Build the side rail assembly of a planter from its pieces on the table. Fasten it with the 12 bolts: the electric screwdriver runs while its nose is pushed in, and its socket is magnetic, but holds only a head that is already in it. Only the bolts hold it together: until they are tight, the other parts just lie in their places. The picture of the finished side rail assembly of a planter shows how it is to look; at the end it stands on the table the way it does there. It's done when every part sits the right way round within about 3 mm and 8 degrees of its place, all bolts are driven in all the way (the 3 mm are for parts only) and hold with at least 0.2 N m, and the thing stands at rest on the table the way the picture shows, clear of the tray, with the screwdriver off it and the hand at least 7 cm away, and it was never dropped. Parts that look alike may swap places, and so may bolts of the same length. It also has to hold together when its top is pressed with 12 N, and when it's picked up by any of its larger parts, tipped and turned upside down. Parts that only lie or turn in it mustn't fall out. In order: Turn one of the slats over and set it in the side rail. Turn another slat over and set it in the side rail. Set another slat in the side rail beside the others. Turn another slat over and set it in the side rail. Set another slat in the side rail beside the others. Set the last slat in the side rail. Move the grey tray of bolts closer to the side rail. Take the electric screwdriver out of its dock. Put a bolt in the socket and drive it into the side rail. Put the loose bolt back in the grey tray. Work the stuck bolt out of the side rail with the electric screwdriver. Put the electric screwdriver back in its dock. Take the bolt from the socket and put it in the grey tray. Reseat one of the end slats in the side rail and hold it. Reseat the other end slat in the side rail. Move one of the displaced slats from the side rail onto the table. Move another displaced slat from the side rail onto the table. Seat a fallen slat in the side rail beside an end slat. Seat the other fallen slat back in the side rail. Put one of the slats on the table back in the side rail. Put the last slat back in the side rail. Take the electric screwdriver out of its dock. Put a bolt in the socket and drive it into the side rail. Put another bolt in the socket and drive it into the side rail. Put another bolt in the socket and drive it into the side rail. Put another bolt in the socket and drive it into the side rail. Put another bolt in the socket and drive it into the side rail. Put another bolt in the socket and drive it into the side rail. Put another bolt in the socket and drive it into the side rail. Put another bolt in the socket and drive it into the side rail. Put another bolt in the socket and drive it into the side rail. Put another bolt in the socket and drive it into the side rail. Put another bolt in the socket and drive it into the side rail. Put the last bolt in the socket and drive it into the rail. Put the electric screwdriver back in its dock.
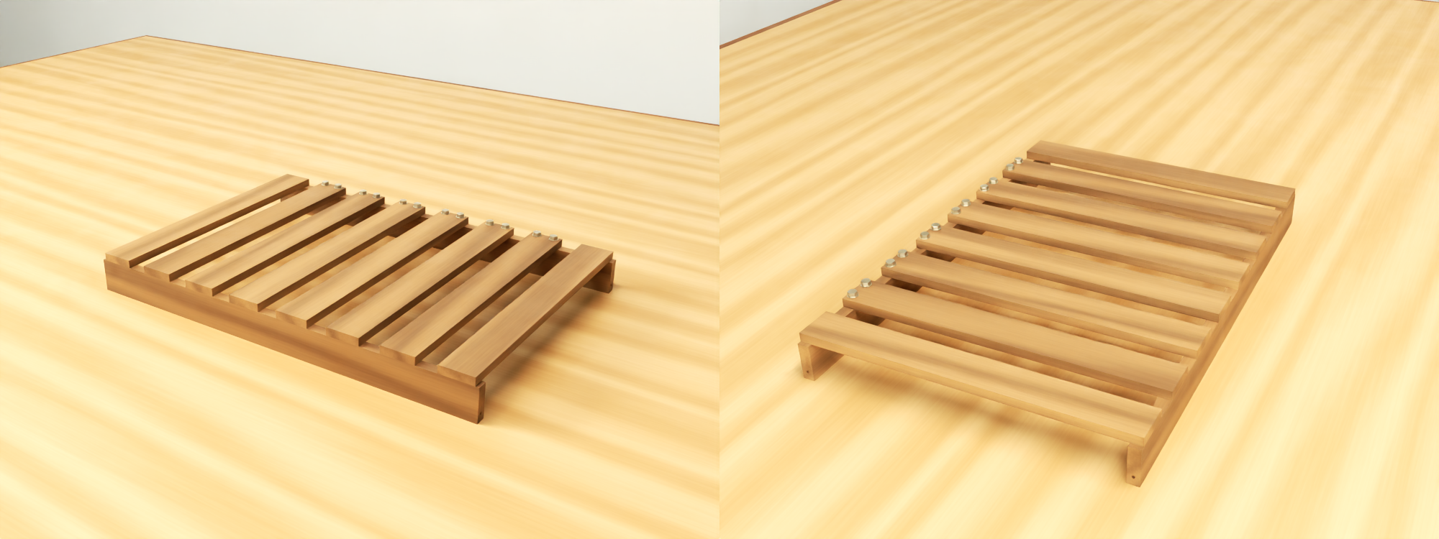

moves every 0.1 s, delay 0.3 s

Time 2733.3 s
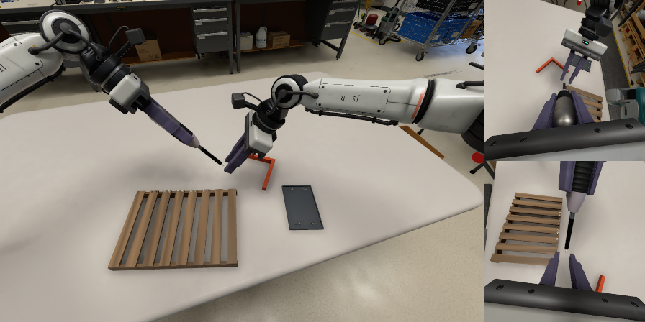C547 R491605343449586501503501600025e582532300 L465579343559581497540468414036e384539284 E501548

R549515473499499488500 L506504493490481514500
R550514473499499487500 L506504493490478514500
R552514473499499486500 L506505492490477515500
R552512474499500487500 L506503492491477515500
R552513474499500487500 L506502492493476515500
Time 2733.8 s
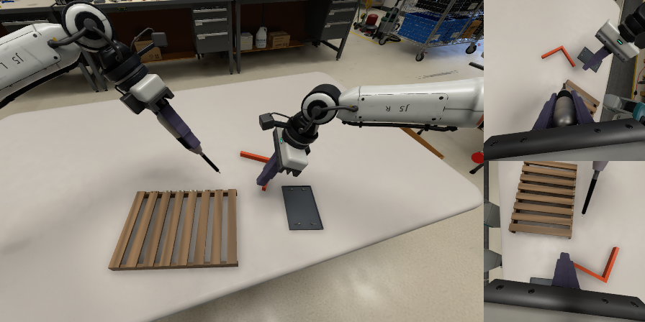C547 R512610333464593501502500600000e596525293 L467581340544590498564467431036e388534287 E501548

R550513475500499487500 L505502492495476515500
R546512476500499488500 L505503493497477514500
R539510479499499490500e511495488 L505505494498480513500
R527507485499499492500 L504506496498484510500e519492508
R515503491499500495500 L503506497499489506500
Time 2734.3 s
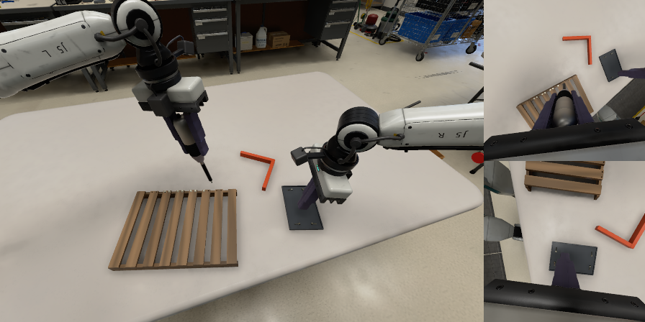C547 R543618317489599501501500600000e609522284 L471584335515599498596485476036e399527295 E501548

R506501496 L501504499500494503500
L500503499
L500502499
R500500500 L500500499
hold
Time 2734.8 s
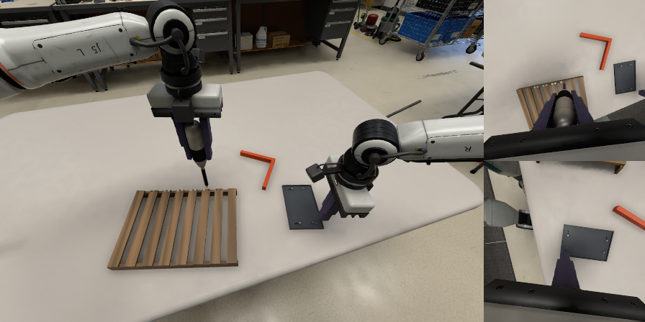C547 R554619311499600500501500600000e613520280 L472586334501600498600499498036e407523299 E501548

hold
hold
hold
hold
hold
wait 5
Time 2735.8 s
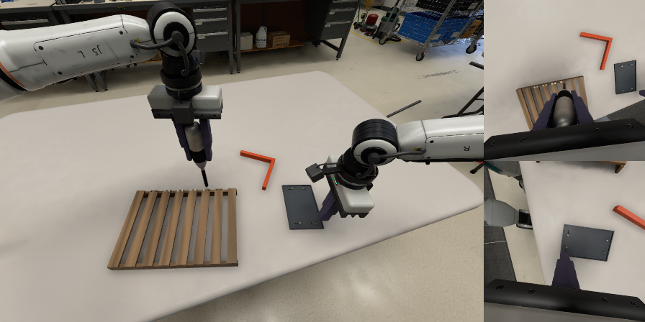C547 R554620311499600499501501600000e613520280 L473587334501600498600499498036e407524299 E501548

hold
hold
hold
hold
hold
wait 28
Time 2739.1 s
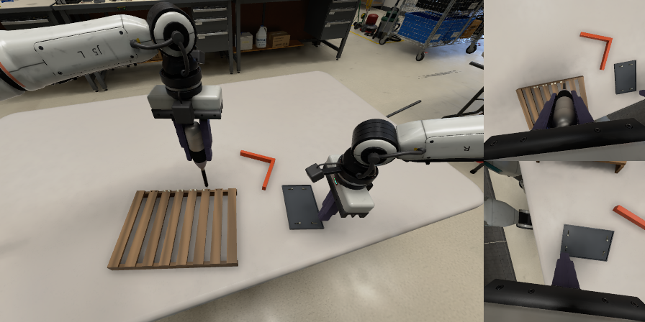C547 R554620311499600499501501600000e613520280 L473587334501600498600499498036e407524299 E501548

hold
hold
hold
hold
hold
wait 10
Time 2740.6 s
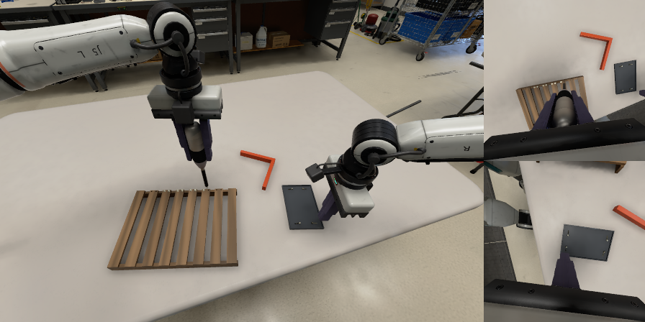C547 R554620311499600499501501600000e613520280 L473587334501600498600499498036e407524299 E501548

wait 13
R500501500 L500499500
R498503500 L501501501
R496507499 L501503502
R494513499 L500506501
R493516500 L499507501
R494516500 L499506501
R496513500 L500504501
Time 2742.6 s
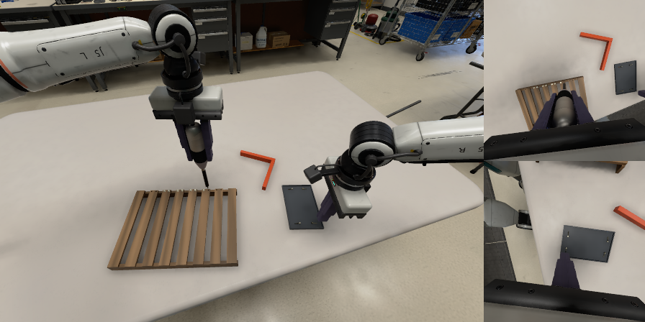C547 R553621311499600499501501600000e612520281 L473587334501600498600499498036e407524299 E501548

R497509499 L501503500
R499506499
L500500499
R500502500
R500502502
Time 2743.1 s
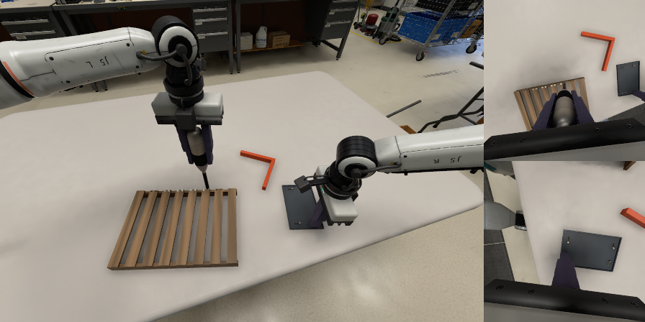C547 R550629311499600499501501600000e609524284 L473591335501600498600499498036e407526299 E501548

R499502503 L500499500
R498502505
R498502507 L500499500499500500500
R497502508
R497502508
